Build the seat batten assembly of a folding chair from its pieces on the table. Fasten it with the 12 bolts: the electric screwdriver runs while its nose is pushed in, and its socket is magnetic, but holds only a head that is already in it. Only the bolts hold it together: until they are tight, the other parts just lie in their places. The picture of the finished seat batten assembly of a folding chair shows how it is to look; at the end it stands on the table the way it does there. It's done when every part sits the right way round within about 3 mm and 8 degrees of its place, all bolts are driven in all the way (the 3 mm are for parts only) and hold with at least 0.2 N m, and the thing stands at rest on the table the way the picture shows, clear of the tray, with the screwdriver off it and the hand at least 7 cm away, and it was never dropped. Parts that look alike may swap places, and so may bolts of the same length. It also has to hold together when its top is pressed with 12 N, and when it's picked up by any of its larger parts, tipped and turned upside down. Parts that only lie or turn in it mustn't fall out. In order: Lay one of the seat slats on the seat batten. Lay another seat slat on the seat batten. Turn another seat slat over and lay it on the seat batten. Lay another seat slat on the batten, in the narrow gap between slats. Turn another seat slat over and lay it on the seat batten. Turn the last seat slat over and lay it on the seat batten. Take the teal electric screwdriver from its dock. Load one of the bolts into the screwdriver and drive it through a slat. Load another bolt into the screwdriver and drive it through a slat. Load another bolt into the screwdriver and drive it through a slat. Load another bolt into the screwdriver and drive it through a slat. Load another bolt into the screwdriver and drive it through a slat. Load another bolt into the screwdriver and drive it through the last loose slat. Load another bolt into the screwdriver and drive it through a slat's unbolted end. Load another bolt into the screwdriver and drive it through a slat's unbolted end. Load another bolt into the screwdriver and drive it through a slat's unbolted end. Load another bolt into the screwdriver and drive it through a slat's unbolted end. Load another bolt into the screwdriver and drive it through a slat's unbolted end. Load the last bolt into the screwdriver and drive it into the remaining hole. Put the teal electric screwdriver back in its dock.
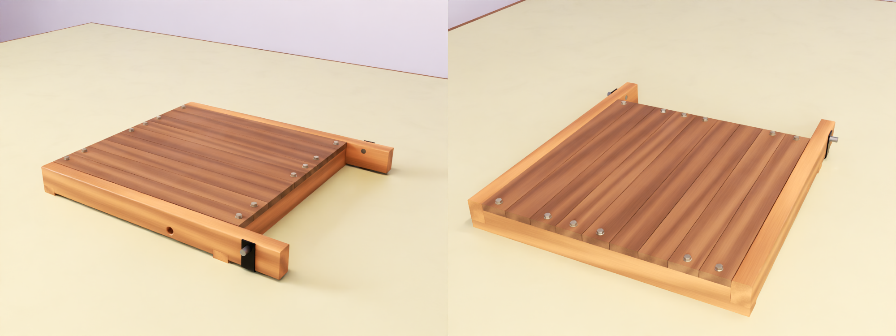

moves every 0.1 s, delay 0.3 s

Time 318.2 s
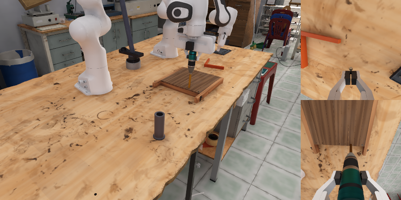C530 R547591509499600499581500441036e448477520 L616623641477597489519516597002e559480656

L479496447497485508500
L479497447497485508500
R500504500 L479499446498484509500
L478500446498484509500
L477498447497484508500
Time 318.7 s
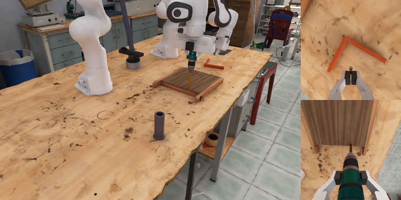C530 R547591509499600499581500441036e448477520 L605622614468592478488519598002e556480650

R499504500 L477498447497485508500
L479498447497485508500
L480499448498484509500
R500504500 L480498449498484508500
L479498449498484508500
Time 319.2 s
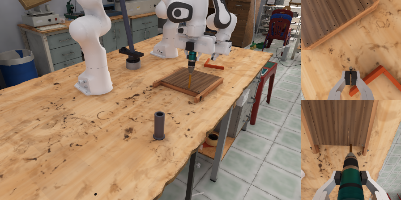C530 R547592509499600499581500441036e448477520 L594621587463586466458518589002e555482642

L478497449497484508500
R500504499 L477497448497484508500e494508480
L478497446498484508500
L479499446498484508500
L480500446498484508500
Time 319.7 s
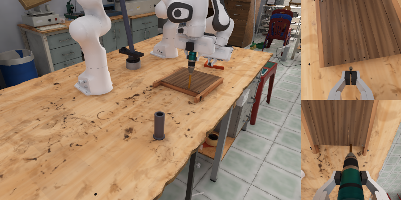C530 R547592509499600499581500441036e448477520 L583620560462580453432511573002e555486633

R499504500 L481503451498485507500
L483507458498487506500
L489515474498491504500
L495521488
R499504500 L500520497
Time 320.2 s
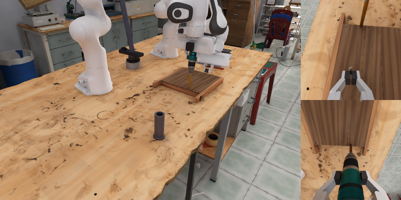C530 R547592509499600499581501441036e448477520 L572619533466573441414502551002e553492622

L501514500
R499504500 L501508501
L501506501
L501504501
L500503501
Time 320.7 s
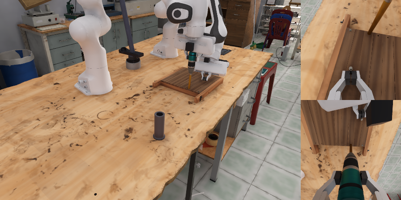C530 R547592509499600499581500441036e448477520 L569627526469571437410499544002e555499615

L500502501
L499502500
L500503500
R500504500 L500504500
hold
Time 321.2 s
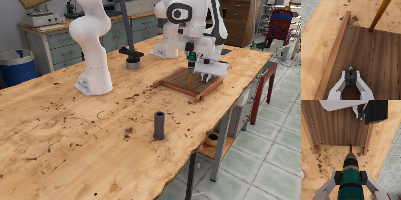C530 R547592509499600499581500441036e448477520 L570629527469571437410499544002e556500614

L500504501
hold
hold
hold
hold
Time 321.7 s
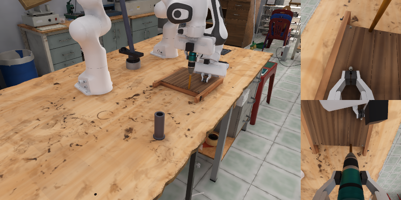C530 R547592509499600499581500442036e448477520 L570629526469571437410500544002e556500614

hold
hold
hold
hold
hold
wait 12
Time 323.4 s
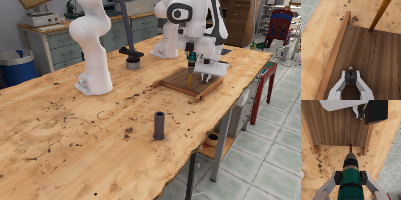C530 R547592509499600499581500441036e448477520 L570629526469571437410500544002e556500614

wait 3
R500499500
R500493500
R499486500
R499479500
R501467502 L499497501
R504459505 L499489501
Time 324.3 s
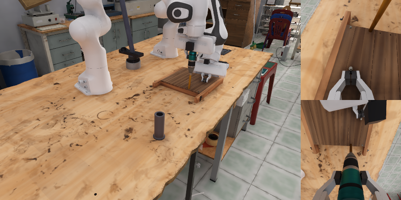C530 R547591509499600499581500441036e448477520 L570629526469571437410500544002e556500614

R514460515 L504475501498501501500
R524470525 L511466505497503503500
R530479534 L525470512492506506500
R532482538 L536480519487510510500
R533485540 L542489528484512513500
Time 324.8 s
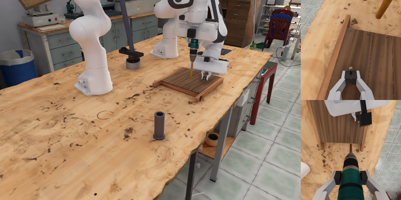C530 R549575512500600499581499441036e440475523 L570625527468570436410499544002e555497617

R534487540 L538490534483513515500
R534488540 L530492537483513515500
R534487540 L523494539482514515500
R533487538 L512495540482514515500
R531489535 L504497540484512515500
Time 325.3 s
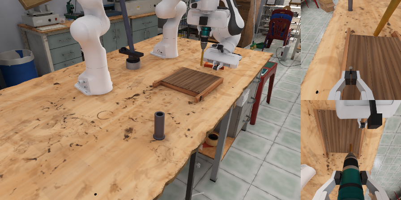C530 R566567531499600499581500441036e452479522 L586614537447549431419496559002e565495626

R527491529 L494493527487510512500
R522493524 L487490512491507508500
R516495517 L485489500
R510497512 L488492497
R505498506 L493495497
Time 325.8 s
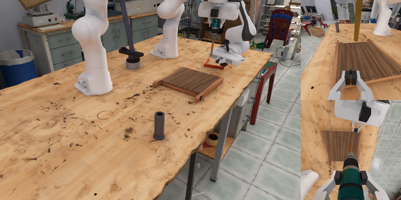C530 R582561550499600499581500441036e467486523 L591611556425514435434499575002e581503632

hold
hold
hold
hold
hold
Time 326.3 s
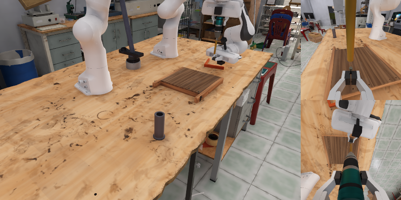C530 R587560556500600499581500441036e472489525 L586607555423510437437500578002e580501632

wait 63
L499498498
L499495497
L499490497
L500487499
L500488500
L500494501
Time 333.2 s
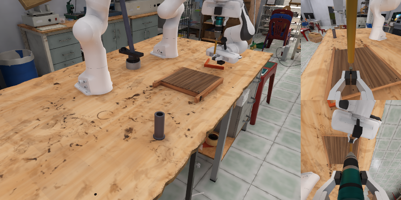C530 R587560556500600499581500441036e472489525 L586606555423509437437500578002e579501632

L501498500
hold
L502498501
R500501500 L500498503
L499498503
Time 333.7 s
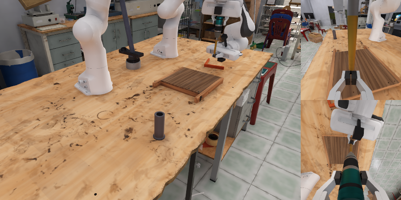C530 R587559556500600499581500441036e472489525 L586602555423510437437499577002e577498633

L497498502
L497498499
L497499497
L498499496
L500499497
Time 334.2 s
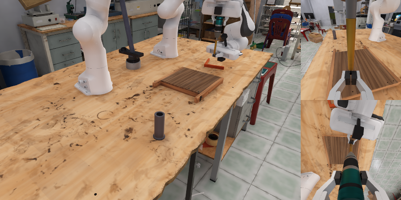C530 R587559556499600500581501441036e472489524 L586602555423510437437499577002e577498634

L502498498
L503498500
L503498501
L501498502
L499497501
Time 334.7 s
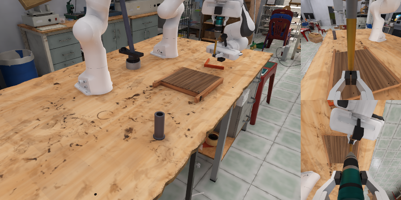C530 R587559555499600498581500441036e472489525 L586602554423510437437500578002e577498634

L498497500
L498496499
L499495499
hold
L500498500
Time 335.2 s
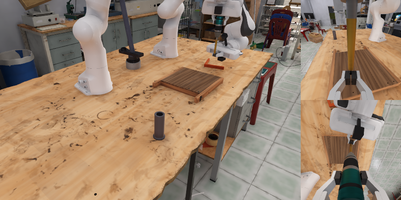C530 R587559555499600499581500441036e472489525 L586601555423510437437499577002e577498634

L499502500499500501504
L499504500
L500504500
L500501500
hold
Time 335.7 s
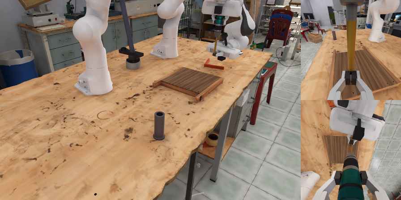C530 R587559556499600498581500442036e472489525 L586601555423510437437500578002e577497634

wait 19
L500500500500500500514
L500500500500500500508
hold
hold
hold
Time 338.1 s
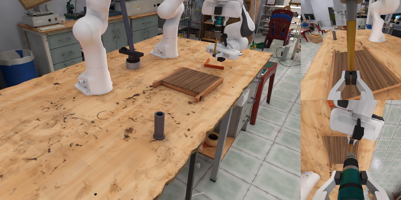C530 R587560556499600499581500441036e472489525 L586602555423509437437500578002e577498634

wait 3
L502501502
L507502506
R499497499 L515505513500501499500
R497493498 L523508523500502497500e507505502
R492493493 L526510533501504494500
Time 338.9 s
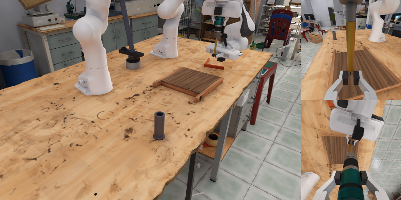C530 R587560556500600499581500441036e472489525 L586602555423509437437500578010e577498634

R482502483 L523510542501507489500
R473511473 L520509548500511484500
R467515466 L518509550500513481500
R465515466 L518509549501513480500
R464515467 L519508549501513480500
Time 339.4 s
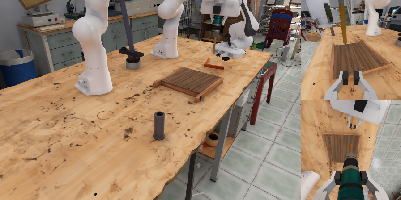C530 R583559552500600499581500442036e468486524 L596606568420516442442505581010e580499636

R464515468 L520508549501513480500
R463513467 L520508550502514480500
R463512466 L520507550502514480500
R463512466 L521507549501513480500
R464513467 L521507548501513480500
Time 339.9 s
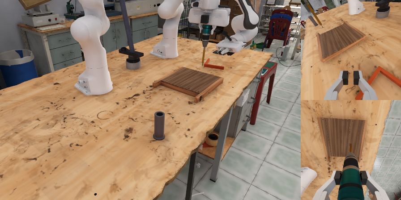C530 R565567535500600499581499442036e452478523 L606610594420544460465521591010e578494642

R467514469 L521507548502513480500
R473517475 L521507548502513480500
R483521484 L520508551501513480500
R492522493 L520509553501513480500
R497519499 L520509552501513480500
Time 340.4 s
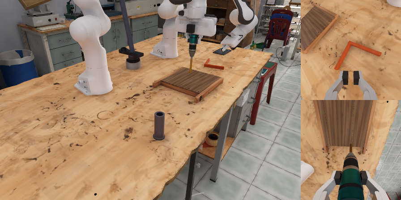C530 R547575518500600499581499442036e437475525 L617614620433571478496526596010e573488649

R499512501 L520508550502513479500
L520507549502513479500
L521506549501513480500
L523506548501513480500
L524506547501512480500
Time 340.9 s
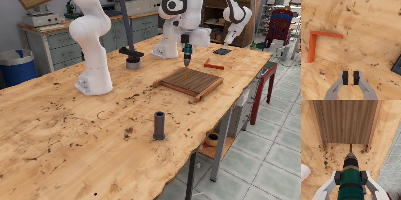C530 R542585514500600499581500441036e439475524 L627619647458590491527521594010e568484655

L522507546501512481500
L517511541501510483500
L511518527501506489500
L505522513501503494500
L502519503
